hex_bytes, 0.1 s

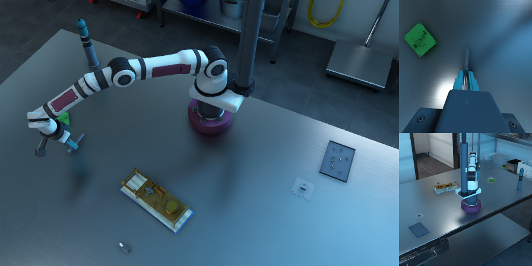R -457 1093 717, 7 97 25, 89 5 -46, 11. Camera 1128, 0 82 58, 100 0 0

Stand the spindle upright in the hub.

83C80170B7F77F47E0FFF
